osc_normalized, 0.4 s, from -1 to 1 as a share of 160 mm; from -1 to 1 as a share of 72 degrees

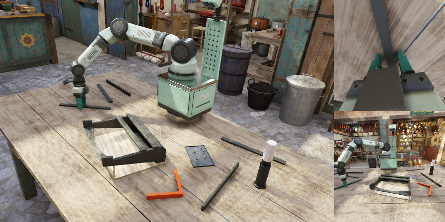R 387 -467 16, 0 0 -100, 75 66 0, 48. Camera 998 838 713, -63 -62 -47, -71 70 5

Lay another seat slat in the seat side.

[0.084, -0.085, 0.019, 0.000, 0.000, 0.000, -0.02]
